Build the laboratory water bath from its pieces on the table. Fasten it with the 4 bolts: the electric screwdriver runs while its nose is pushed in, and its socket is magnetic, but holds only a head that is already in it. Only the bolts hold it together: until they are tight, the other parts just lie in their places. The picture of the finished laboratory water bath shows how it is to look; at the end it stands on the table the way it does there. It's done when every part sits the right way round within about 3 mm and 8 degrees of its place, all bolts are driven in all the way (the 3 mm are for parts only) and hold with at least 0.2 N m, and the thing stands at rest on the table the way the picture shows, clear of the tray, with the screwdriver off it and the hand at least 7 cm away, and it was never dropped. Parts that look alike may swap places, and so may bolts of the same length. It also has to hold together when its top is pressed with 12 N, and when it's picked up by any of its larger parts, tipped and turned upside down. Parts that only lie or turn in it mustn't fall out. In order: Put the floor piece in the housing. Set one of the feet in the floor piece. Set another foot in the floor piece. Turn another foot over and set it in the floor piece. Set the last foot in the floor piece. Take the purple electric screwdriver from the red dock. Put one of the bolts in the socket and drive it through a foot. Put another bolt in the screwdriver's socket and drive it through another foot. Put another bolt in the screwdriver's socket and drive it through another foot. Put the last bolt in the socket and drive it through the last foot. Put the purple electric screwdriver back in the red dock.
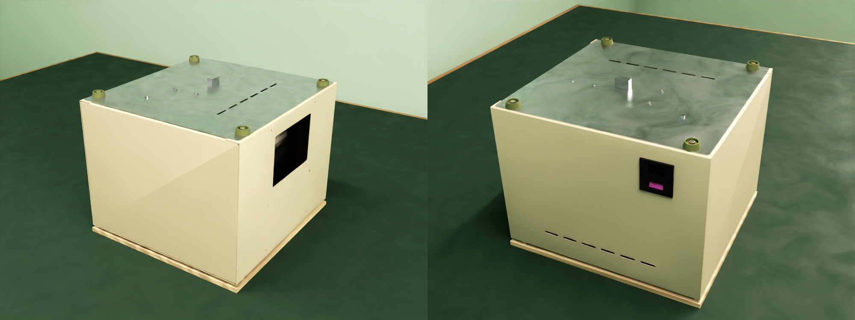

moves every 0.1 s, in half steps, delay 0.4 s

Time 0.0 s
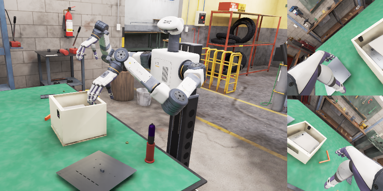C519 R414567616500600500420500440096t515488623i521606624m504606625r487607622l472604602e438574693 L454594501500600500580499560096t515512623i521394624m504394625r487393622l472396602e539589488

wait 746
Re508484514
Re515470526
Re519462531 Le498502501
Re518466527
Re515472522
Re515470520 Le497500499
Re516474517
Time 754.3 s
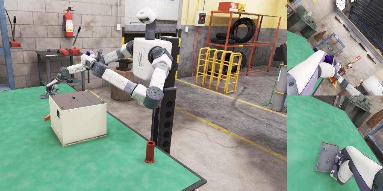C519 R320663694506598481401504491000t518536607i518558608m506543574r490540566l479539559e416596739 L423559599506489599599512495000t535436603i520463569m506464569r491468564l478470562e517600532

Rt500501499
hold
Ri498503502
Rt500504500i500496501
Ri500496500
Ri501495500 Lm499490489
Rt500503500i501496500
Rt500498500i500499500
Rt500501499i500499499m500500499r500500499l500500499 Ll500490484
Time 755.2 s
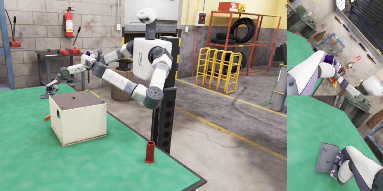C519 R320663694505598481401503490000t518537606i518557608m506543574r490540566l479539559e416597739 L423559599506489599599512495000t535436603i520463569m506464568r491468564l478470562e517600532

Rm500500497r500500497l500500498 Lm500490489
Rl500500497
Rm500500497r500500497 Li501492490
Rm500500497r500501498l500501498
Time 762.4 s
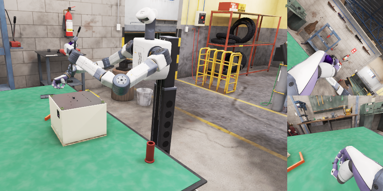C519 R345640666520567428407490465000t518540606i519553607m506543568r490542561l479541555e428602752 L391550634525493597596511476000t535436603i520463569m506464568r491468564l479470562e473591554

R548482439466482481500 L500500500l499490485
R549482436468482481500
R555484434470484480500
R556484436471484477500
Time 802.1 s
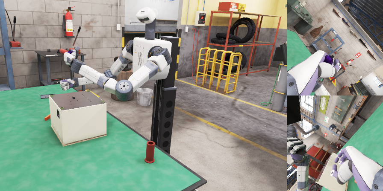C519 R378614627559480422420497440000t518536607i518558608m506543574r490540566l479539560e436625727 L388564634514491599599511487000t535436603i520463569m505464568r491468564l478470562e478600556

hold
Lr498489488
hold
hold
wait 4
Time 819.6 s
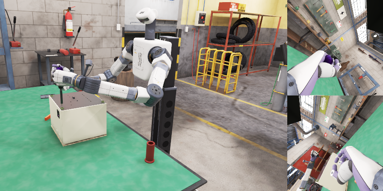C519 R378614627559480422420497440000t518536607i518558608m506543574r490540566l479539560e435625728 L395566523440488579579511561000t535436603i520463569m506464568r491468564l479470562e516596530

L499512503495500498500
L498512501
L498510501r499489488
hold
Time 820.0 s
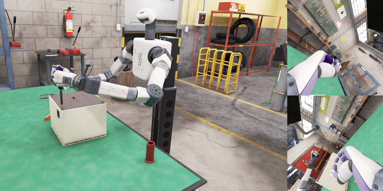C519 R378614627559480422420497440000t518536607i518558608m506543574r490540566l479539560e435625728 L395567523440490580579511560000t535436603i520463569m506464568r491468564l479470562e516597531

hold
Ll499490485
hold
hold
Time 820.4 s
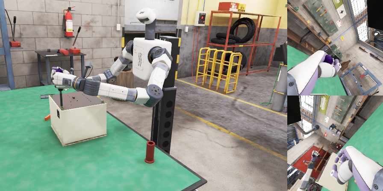C519 R378614627559480422420497440000t518536607i518558608m506543574r490540566l479539560e435625728 L395569523440492580579511560000t535436603i520463569m505464568r491468564l478470562e516598531

hold
hold
hold
hold
hold
hold
Lm499490490
hold
hold
hold
hold
hold
hold
Lm500490489
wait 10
Lm500490489
hold
hold
hold
L503498501l500489484
L505500502
hold
hold
hold
hold
hold
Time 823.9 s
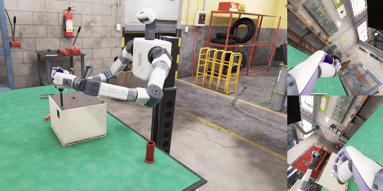C519 R378614627559480422420497440000t518536607i518558608m506543574r490540566l479539560e435625728 L395569523440492580579511560000t535436603i520463569m505464568r491468564l479470562e516598531

hold
hold
Ll499490485
hold
hold
hold
Lm501491489
hold
hold
hold
Lm500490489
hold
Ll500489485
hold
Lm499490489
hold
hold
hold
Ll499490485
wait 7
L499498503
hold
hold
hold
hold
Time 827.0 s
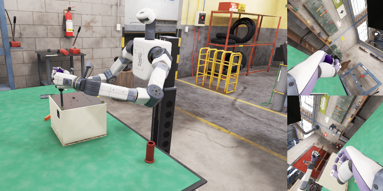C519 R378614627559480422420497440000t518536607i518558608m506543574r490540566l479539560e435625728 L395569523440492580579511560000t535436603i520463569m505464568r491468564l478470562e516598531

hold
Lm500490489
hold
hold
Li501493489
Lr498489488
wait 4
Lm500490490r499489488
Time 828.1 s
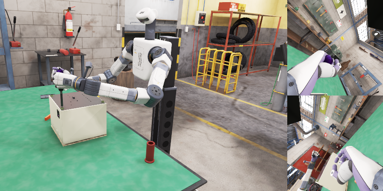C519 R378614627559480422420497440000t518536607i518558608m506543574r490540566l479539560e435625728 L395570524440492580579511560000t535436603i520463569m506464568r491468564l478470562e516598531

Li501492490
hold
hold
hold
hold
hold
hold
hold
hold
hold
hold
hold
hold
hold
hold
Lm500490489r499489488
hold
hold
L500500500l500489484
hold
hold
L500498500
hold
hold
hold
hold
hold
hold
Ll499490485
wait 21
L500500500
L500504500l500489485
Lm499491489
hold
L500500500
hold
hold
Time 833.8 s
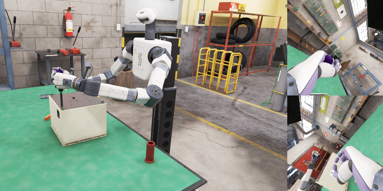C519 R378614627559480422420497440000t518536607i518558608m506543574r490540566l479539560e435625728 L395570523440492580579511560000t535436603i520463569m505464568r491468564l479470562e516598531

hold
hold
Lm500490489
hold
hold
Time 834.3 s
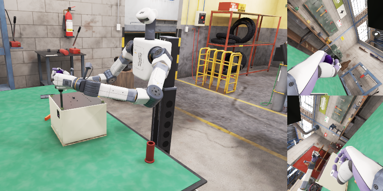C519 R378614627559480422420497440000t518536607i518558608m506543574r490540566l479539560e435625728 L395570523440492580579511560000t535436603i520463569m505464568r491468564l479470562e516598531

hold
Ll499490485
hold
hold
hold
hold
Lm500490489
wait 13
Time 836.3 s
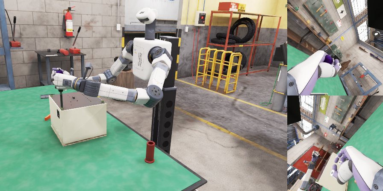C519 R378614627559480422420497440000t518536607i518558608m506543574r490540566l479539560e435625728 L395570523440492580579511560000t535436603i520463569m505464568r491468564l478470562e516598531

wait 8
L501498502m501490489
hold
L503498501l500489484
L501498502i502492491
L501498502
Lm500490489
hold
L500502500i501492490m499490489
hold
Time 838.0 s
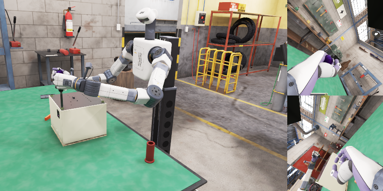C519 R378614627559480422420497440000t518536607i518558608m506543574r490540566l479539560e435625728 L395570524440492580579511560000t535436603i520463569m506464568r491468564l479470562e516598531

L500504500
L500506500l499490485
L499506498
hold
hold
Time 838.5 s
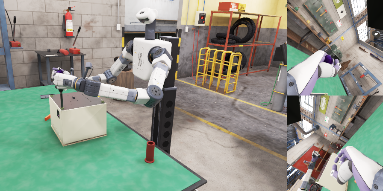C519 R378614627559480422420496440000t518536607i518558608m506543574r490540566l479539560e435625728 L395570524440492580579512560000t535436603i520463569m505464568r491468564l478470562e516598531

hold
hold
Lm500490490
hold
hold
hold
Li501492490
hold
hold
hold
hold
hold
Li500493490
hold
hold
Lm499491489
Lr499489487
hold
hold
Li501493490
hold
Lm500490489
Ll500489484
hold
Lr498489488
hold
hold
hold
Lr499489488
Ll499490485
Li502493490
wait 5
L499504498i501492490
L499500498
L498498496
hold
hold
L500496500
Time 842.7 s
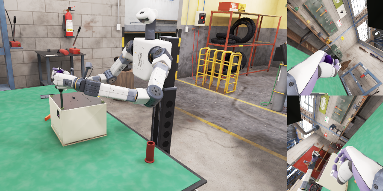C519 R378614627559480422420496440000t518536607i518558608m506543574r490540566l479539560e435625728 L395570524440492580579511560000t535436603i520463569m505464568r491468564l478470562e516598531

L500498500r499489489
L498502501i501492490m500490490l500489485
L500504500
L500506500
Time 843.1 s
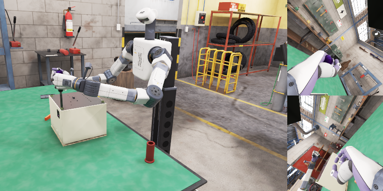C519 R378614627559480422420497440000t518536607i518558608m506543574r490540566l479539560e435625728 L395570523440492580579511560000t535436603i520463569m505464568r491468564l478470562e516598531

hold
hold
hold
L500500500
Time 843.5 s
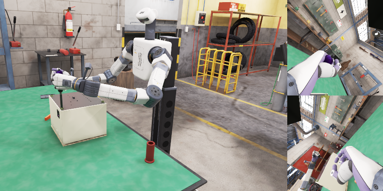C519 R378614627559480422420497440000t518536607i518558608m506543574r490540566l479539560e435625728 L395571523440492580579511560000t535436603i520463569m505464569r491468564l479470562e515598532

hold
hold
Li500493489l499490485
hold
hold
Lm500491489
hold
hold
Li501492490
Lr498489488
hold
hold
Lr499489488
hold
hold
hold
Li502493490
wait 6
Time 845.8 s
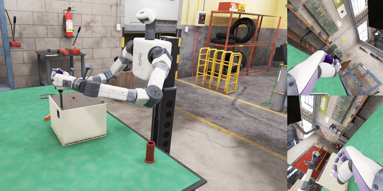C519 R378614627559480422420496440000t518536607i518558608m506543574r490540566l479539560e435625728 L395571523440492580579511560000t535436603i520463569m506464568r491468564l478470562e516598532

hold
Li501492490
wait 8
Li500492490
hold
hold
hold
Lm500490490
hold
Li501492490
hold
hold
hold
Lr499489488
Li502493490
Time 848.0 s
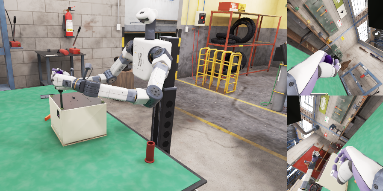C519 R378614627559480422420496440000t518536607i518558608m506543574r490540566l479539560e435625728 L395571523440492580579511560000t535436603i520463569m506464569r491468564l478470562e516598532

hold
hold
hold
Ll500489484
Lm499490489
hold
hold
hold
Li501492490
hold
hold
Ll499490485
Lm500491489
hold
hold
Li500493490
hold
hold
hold
hold
hold
Li501493490
Lm500490489
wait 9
Li502493490
hold
hold
Ll500489485
hold
hold
hold
Li501493490
hold
hold
Ll499490485
hold
Li500493489
L500502500
L500504500
L498506501r498489487
L498510501
L500512500i501492490
L499514498
L499514498r499489488
hold
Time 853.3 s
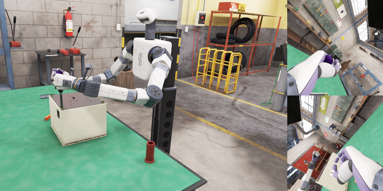C519 R378614627559480422420496440000t518536607i518558608m506543574r490540566l479539560e435625728 L395571524440492580579512560000t535436603i520463569m505464568r491468564l478470562e515599532

L499512498m500490490
L498512496
hold
L498512496
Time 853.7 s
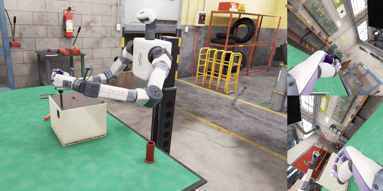C519 R378614627559480422420496440000t518536607i518558608m506543574r490540566l479539560e435625728 L395572524440493580579512560000t535436603i520463569m505464568r491468564l478470562e515599532

hold
L500512496
hold
hold
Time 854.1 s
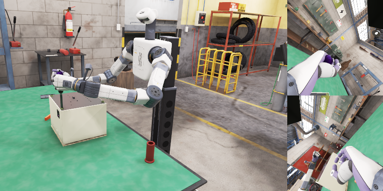C519 R378614627559480422420496440000t518536607i518558608m506543574r490540566l479539560e435625728 L395572524440493580579512560000t535436603i520463569m506464568r491468564l478470562e515599532

L498512496
hold
hold
hold
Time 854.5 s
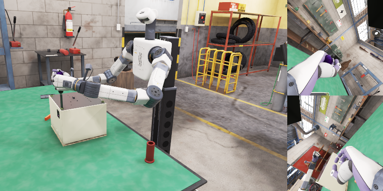C519 R378614627559480422420496440000t518536607i518558608m506543574r490540566l479539560e435625728 L395572524440492580579512560000t535436603i520463569m506464568r491468564l478470562e516599532

L499512498
hold
hold
L499510498i502492490
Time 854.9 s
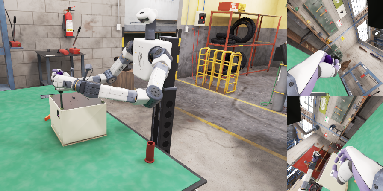C519 R378614627559480422420496440000t518536607i518558608m506543574r490540566l479539560e435625728 L395572524440492580579512560000t535436603i520463569m506464568r491468564l478470562e515599532

hold
L500512500m500490489
Lr499489489
L499512498
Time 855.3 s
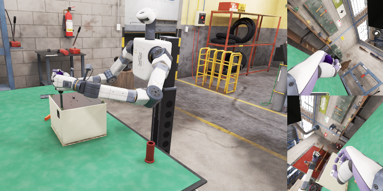C519 R378614627559480422420496440000t518536607i518558608m506543574r490540566l479539560e435625728 L395572524440493580579512560000t535436603i520463569m506464568r491468564l478470562e516599532

Li501492490
hold
hold
Lm499490489
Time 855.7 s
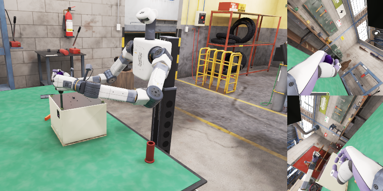C519 R378614627559480422420496440000t518536607i518558608m506543574r490540566l479539560e435625728 L395573524440493580579513560000t535436603i520463569m506464568r491468564l479470562e516599532

Ll500490484
Lr498489488
L501512497
hold
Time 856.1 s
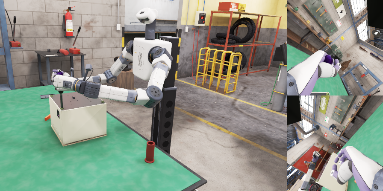C519 R378614627559480422420496440000t518536607i518558608m506543574r490540566l479539560e435625728 L395573524440493580579512560000t535436603i520463569m506464568r491468564l479470562e516599532

hold
Li500492490
L498510496
Le500498500
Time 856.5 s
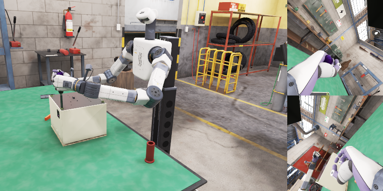C519 R378614627559480422420496440000t518536607i518558608m506543574r490540566l479539560e435625728 L395573524440493580579512560000t535436603i520463569m505464568r491468564l479470562e516600532

Ll499490485
hold
L499512498r499489488
Li501492490
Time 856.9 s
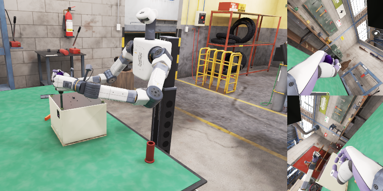C519 R378614627559480422420496440000t518536607i518558608m506543574r490540566l479539560e435625728 L395573524440492580579512560000t535436603i520463569m505464568r491468564l479470562e516599532

hold
Lm500490489
hold
hold
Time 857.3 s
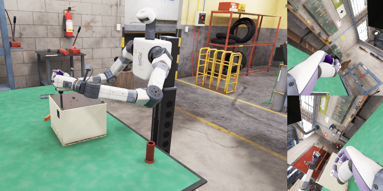C519 R378614627559480422420496440000t518536607i518558608m506543574r490540566l479539560e436625727 L395573524440492580579512560000t535436603i520463569m505464568r491468564l478470562e516599532

hold
hold
L497512499l500490484
L497512499502502499500i502493490
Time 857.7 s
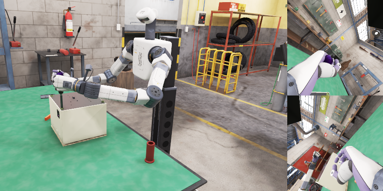C519 R378614627559480422420496440000t518536607i518558608m506543574r490540566l479539560e436625727 L395573524440492580579512560000t535436603i520463569m505464568r491468564l478470562e516599532

Lm500491489
L497512499
hold
hold
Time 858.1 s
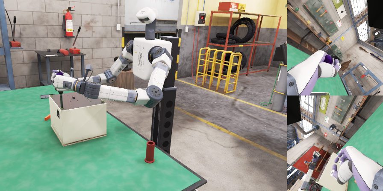C519 R378614627559480422420496440000t518536607i518558608m506543574r490540566l479539560e436625727 L395573524440492579578512561000t535436603i520463569m505464569r491468565l478470562e516599532

hold
hold
Li501493489
hold
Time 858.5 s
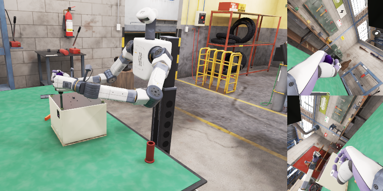C519 R378614627559480422420496440000t518536607i518558608m506543574r490540566l479539560e436625727 L395573524440493580579512560000t535436603i520463569m506464568r491468564l479470562e515599532

L499510498
L499506498
L499500498i500492490
L500492500
L500486500
L500478500
L503466501
L502454504
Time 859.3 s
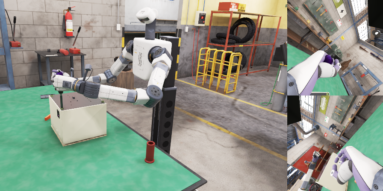C519 R378614627559480422420496440000t518536607i518558608m506543574r490540566l479539560e436625727 L395572524440493580579511560000t535436603i520463569m506464568r491468564l478470562e516599532

L499454503
L498456501
L500464500e502474488
L502476499i501493489l499490485
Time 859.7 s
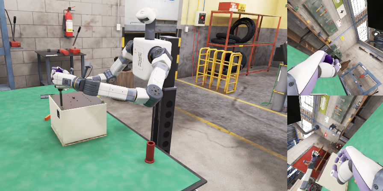C519 R378614627559480422420496440000t518536607i518558608m506543574r490540566l479539560e436625727 L395567524441491580579511560000t535436603i520463569m505464568r491468564l478470562e516596531

L502488499
hold
hold
Li502493490
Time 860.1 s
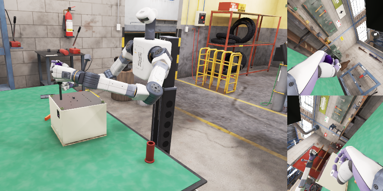C519 R378614627559480422420497440000t518536607i518558608m506543574r490540566l479539560e436625727 L394560524441491580579511560000t535436603i520463569m505464568r491468564l478470562e515593529

hold
hold
hold
hold
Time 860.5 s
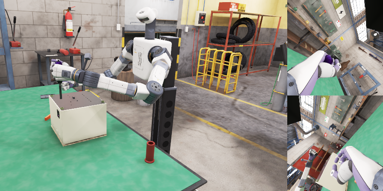C519 R378614627559480422420497440000t518536607i518558608m506543574r490540566l479539560e436624727 L394560524441491580579511560000t535436603i520463569m505464568r491468564l478470562e515592529

hold
Li501492490
hold
Ll500490484
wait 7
Li500492490
hold
hold
hold
hold
hold
hold
Li501493490
hold
hold
hold
hold
Li502493490
hold
hold
hold
hold
Ll500489485
Li501492490
hold
Lr499489487
Ll499490485
hold
hold
Lr499489488
hold
hold
Li500492490
hold
hold
hold
hold
hold
Li501493490
hold
hold
hold
hold
hold
hold
Li502493490
hold
hold
Lr499489489
hold
hold
hold
Li501492490
hold
hold
hold
hold
hold
hold
Li500492490
Ll500489485
hold
hold
hold
Lr498489488
Li501493490
